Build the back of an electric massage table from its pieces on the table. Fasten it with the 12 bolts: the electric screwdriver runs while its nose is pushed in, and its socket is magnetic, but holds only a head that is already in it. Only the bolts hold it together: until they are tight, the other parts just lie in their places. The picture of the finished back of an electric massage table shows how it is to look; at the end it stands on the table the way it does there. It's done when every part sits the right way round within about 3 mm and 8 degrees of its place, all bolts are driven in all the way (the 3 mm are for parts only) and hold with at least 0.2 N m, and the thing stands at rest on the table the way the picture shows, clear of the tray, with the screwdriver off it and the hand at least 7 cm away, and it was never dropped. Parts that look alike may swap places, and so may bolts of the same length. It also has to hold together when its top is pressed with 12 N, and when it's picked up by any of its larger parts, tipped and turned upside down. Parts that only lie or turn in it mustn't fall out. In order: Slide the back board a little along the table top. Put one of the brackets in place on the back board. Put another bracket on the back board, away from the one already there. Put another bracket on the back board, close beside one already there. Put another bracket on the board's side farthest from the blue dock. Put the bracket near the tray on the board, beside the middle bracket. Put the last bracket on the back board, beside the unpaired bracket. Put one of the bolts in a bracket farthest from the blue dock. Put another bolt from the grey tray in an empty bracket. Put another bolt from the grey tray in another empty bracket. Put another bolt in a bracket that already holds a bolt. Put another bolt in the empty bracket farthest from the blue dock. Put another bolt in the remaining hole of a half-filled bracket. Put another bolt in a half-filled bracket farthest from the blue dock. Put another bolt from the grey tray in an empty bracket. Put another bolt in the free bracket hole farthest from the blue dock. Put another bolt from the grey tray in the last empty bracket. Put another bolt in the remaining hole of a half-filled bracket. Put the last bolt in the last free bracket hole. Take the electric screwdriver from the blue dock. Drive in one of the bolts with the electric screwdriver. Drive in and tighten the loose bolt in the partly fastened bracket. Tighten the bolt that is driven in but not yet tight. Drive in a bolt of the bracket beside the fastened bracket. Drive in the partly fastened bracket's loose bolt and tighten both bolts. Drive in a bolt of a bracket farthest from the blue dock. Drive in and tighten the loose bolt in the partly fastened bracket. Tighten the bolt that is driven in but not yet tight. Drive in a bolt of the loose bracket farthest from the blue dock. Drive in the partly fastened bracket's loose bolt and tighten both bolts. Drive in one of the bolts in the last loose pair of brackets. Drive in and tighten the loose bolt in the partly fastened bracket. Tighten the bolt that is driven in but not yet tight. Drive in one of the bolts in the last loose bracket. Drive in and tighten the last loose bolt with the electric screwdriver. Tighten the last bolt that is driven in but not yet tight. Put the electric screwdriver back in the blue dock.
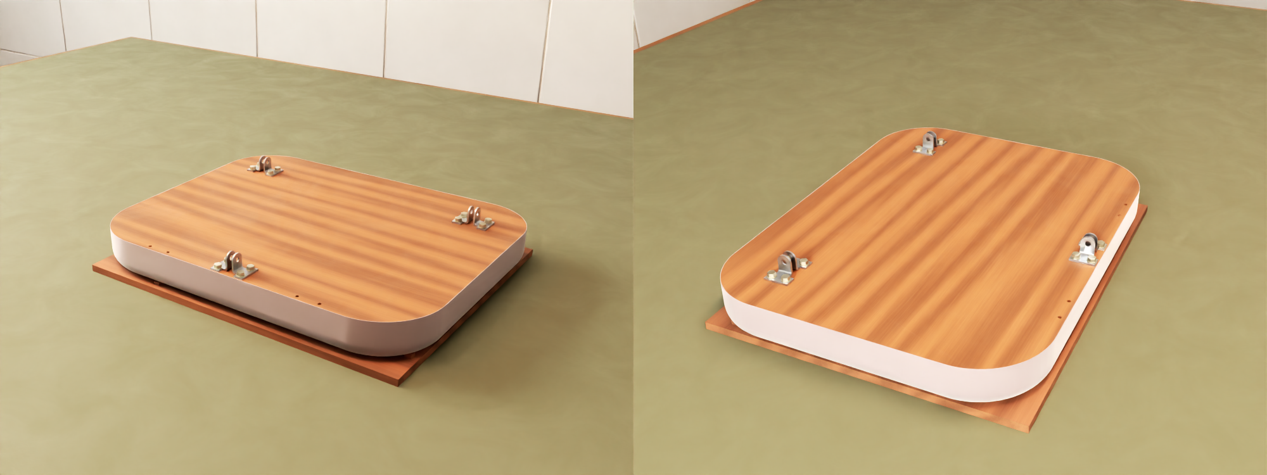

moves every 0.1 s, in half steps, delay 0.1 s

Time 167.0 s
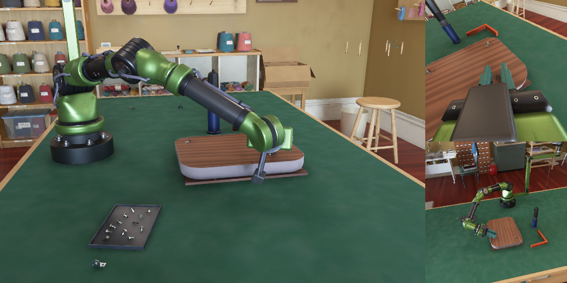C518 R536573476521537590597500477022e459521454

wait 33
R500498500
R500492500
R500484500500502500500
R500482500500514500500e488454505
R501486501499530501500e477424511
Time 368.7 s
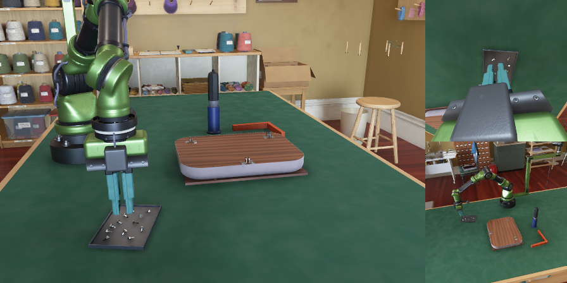C518 R461576397500600500401500484011e445486466

R503470500499498501500
R502464510494492500500
R501462528487480496497
R500472548478470494500
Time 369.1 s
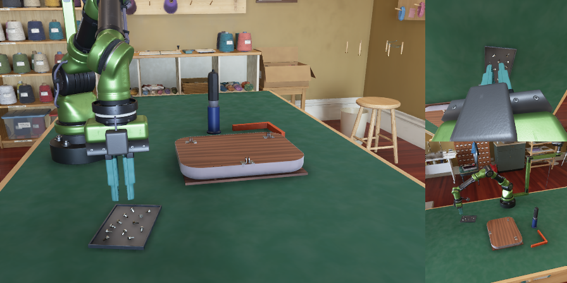C518 R461569400501600495403500476014e443480472

R501494565475464491500
R499516569477464490500
R499534561480470490500
R501544547483474492500
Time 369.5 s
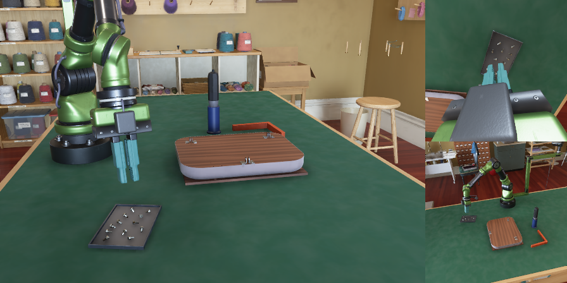C518 R461571413512597479412500453011e434469485

R502548534488480495500
R501546523491486495503
R499540513496490496500
R499534507497494497500
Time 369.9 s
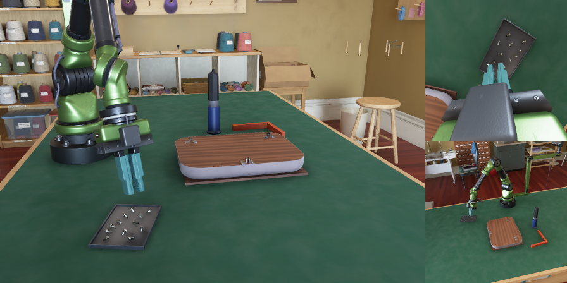C518 R462581419518595474418500443011e432469483

R500526506
R499518504500500500497
R499510501500500500500
hold
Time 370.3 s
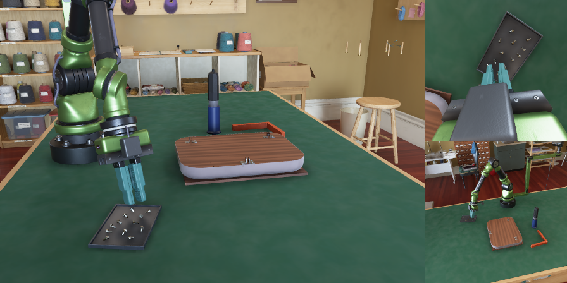C518 R461585420519595473419500442014e432470481

R500500500500500500508
R500498500500500500508
hold
R500500500
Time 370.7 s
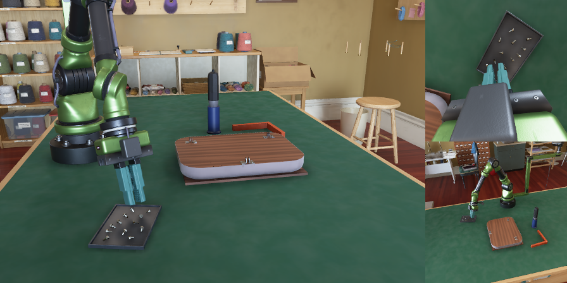C518 R461585420519595473419500442011e432470481

hold
hold
hold
R500500500500500500503
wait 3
R500500500500500500497
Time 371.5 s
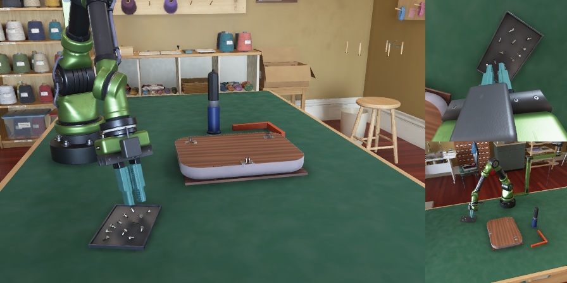C518 R461585420519595473419500442014e432470481

hold
hold
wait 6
R500500500500500500503
hold
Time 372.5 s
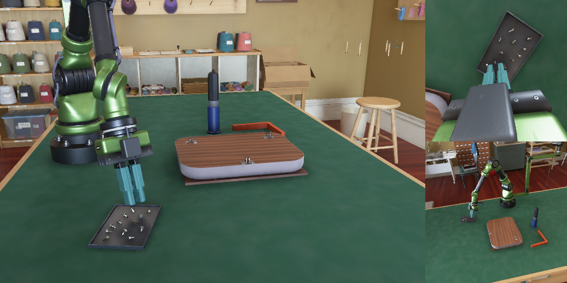C518 R461585420519595473419500442011e432470481

hold
R500500500500500500497
hold
hold
hold
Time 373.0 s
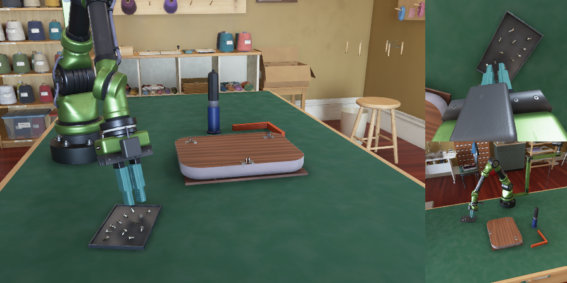C518 R461585420519595473419500442011e432470481

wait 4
R500500500500500500503
hold
hold
R500500500500500500497
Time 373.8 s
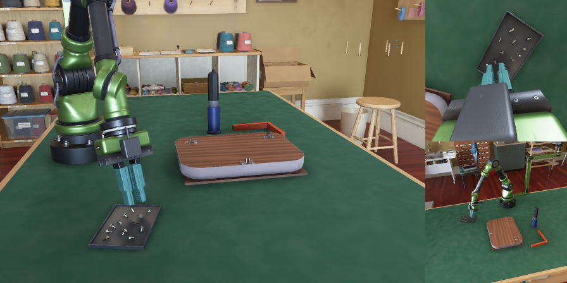C518 R461585420519595473419500442014e432470481

hold
hold
hold
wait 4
R500504500
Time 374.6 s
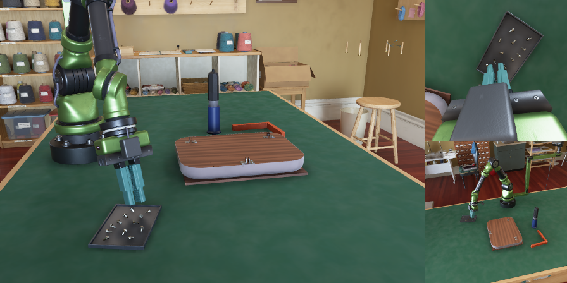C518 R461585420519595473419500442011e432470481

R500510500500500500503e508504497
R499512501
R499512501
R500512500
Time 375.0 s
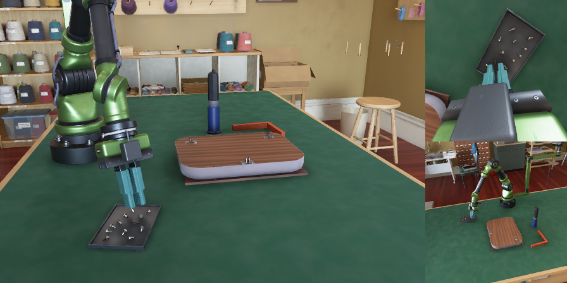C518 R461587420519595473419500442014e433471479

R501510501500500500496e511506497
R501508501
R501508501
R499506499500500500505e506504497
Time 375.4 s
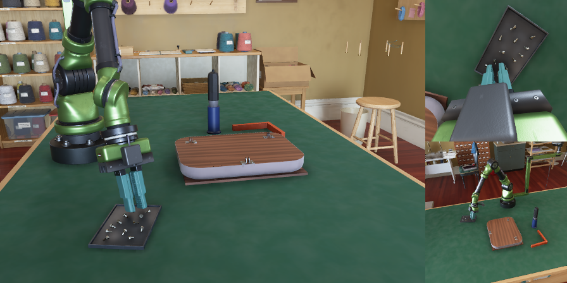C518 R461589420519595473419500442010e435472479

R499504499
R501502499
R501502499
R500504500
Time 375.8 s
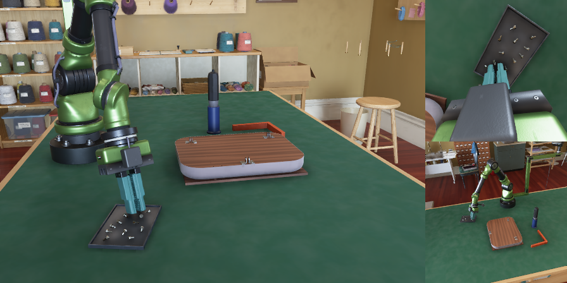C518 R461590420519595473419500442009e436473478

hold
hold
R500502500500500500497
hold
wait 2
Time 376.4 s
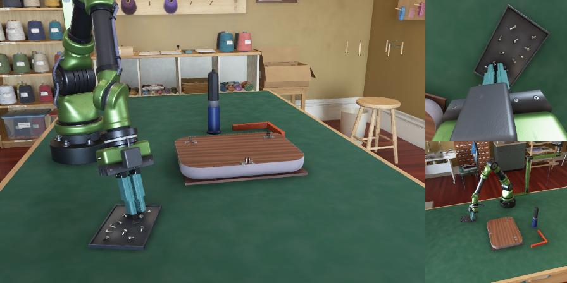C518 R462590420519595473419500442002e436473478

R500502500500500500497
hold
hold
R500502500500500500505
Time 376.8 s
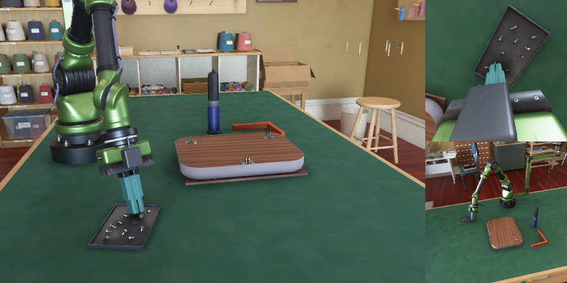C518 R462590420519595473419500442002e435473478

hold
hold
hold
hold
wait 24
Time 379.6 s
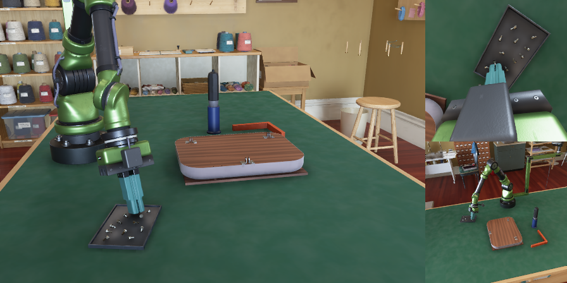C518 R462590420519595473419500442002e435473478

hold
hold
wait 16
R499496501
R497486500
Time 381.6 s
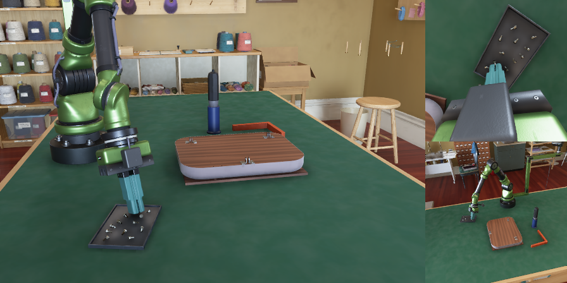C518 R461590420519595473419500442002e435473478

R501472501500494500500
R510462507500484500500
R528454517500470500500
R551452530500454500500
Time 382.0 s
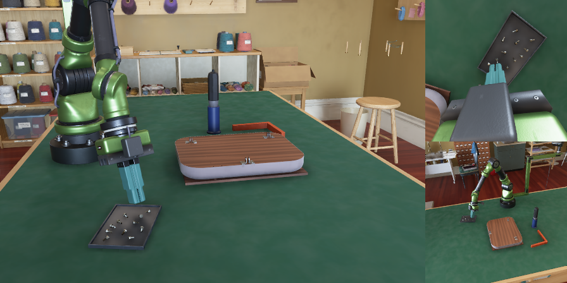C518 R464582421522595476426500433002e433469483

R566454543500442500500
R571460553500438500500
R572468557500438500500
R574474558500440500500
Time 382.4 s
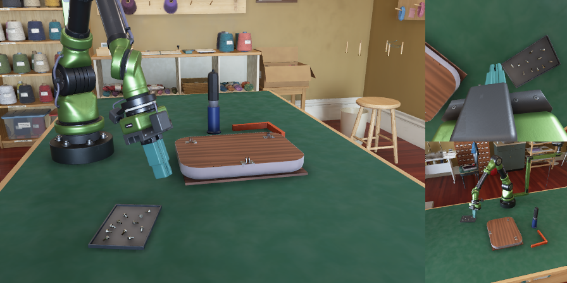C518 R479574432530595487462500407002e430467487

R574480561500442500500
R577482561500442500500
R578486562501442499500
R580492564501444499500
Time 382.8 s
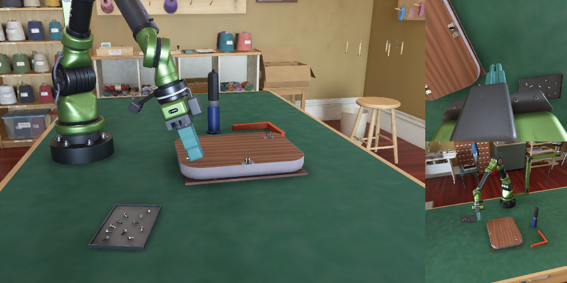C518 R495570445532595501505500400002e433468488

R580498564500444500500
R578500562500442500500
R574500561500442500500
R574500561500442500500
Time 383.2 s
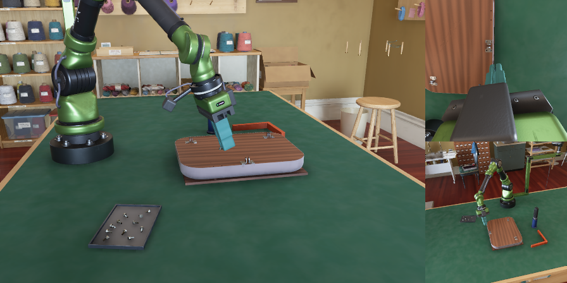C518 R512569459529595515546500411002e441472485

R573504560500440500500
R570510560501438499500
R564514555501440499500
R556518548500444500500
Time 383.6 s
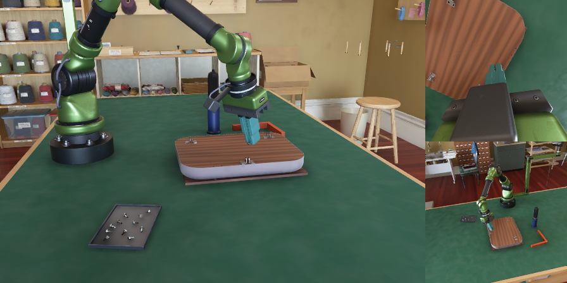C518 R527571471519595526580500441002e452480482

R547520537500452500500
R540520528501460499500
R529520518501468499500
R516522512500478500500
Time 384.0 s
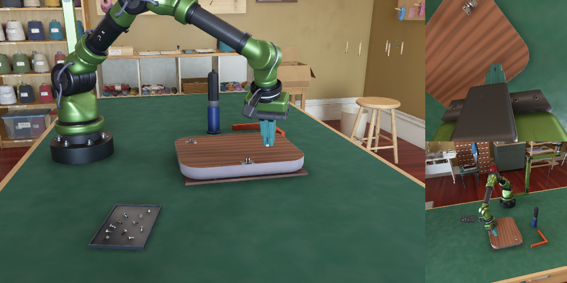C518 R535575477510594531595500469002e461490480

R507520507499488499500
R504518501
R503514500
R501512499
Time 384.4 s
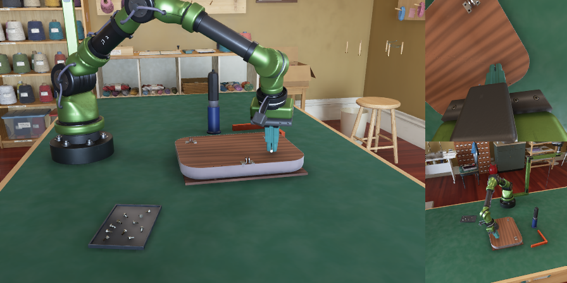C518 R536579478509595531596500474002e463493480

hold
hold
R500500500
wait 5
R501502499500500500515
R501502499500500500512
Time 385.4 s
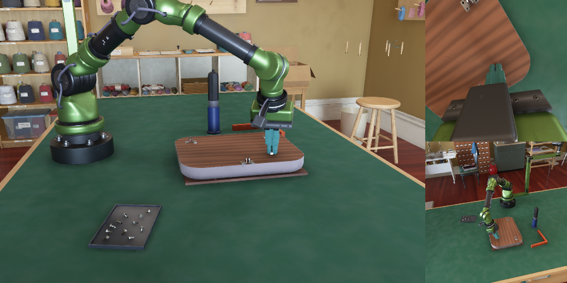C518 R536580478509595531596500474002e463493480

hold
hold
hold
hold
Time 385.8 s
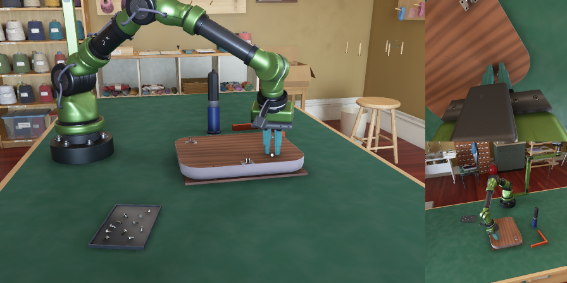C518 R537580478509595531596500474014e463493480

hold
hold
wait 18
R500498500503500500500
R499494499510500498500
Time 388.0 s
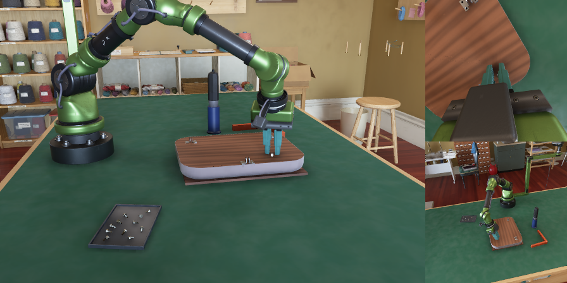C518 R537580478509594532596500474014e463494479

R499490499520500496500
R500490497531500493500
R500490494542500489500
R498490490550500486500
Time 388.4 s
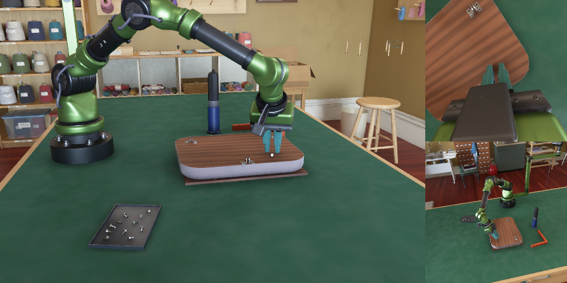C518 R536578477514585551596500474014e461498471

R497492489554500484500
R497496492553500486500
R497498492549500488500
R497500494542500489500
